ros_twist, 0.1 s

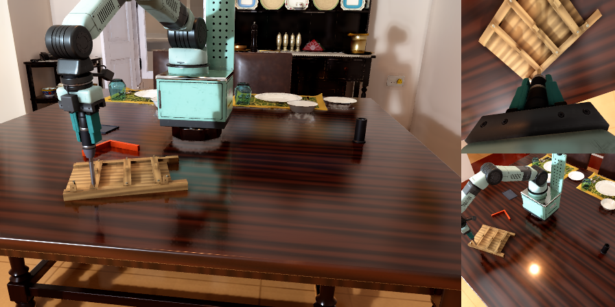R 591 -139 157, -11 3 -99, 23 97 1, 31. Camera 1436 313 429, -94 -12 -33, -13 99 1

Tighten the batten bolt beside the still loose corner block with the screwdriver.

twist: {linear: {x: 0.000, y: 0.000, z: -0.010}, angular: {x: 0.00, y: 0.00, z: 0.00}}
gripper: {position: 0.000}
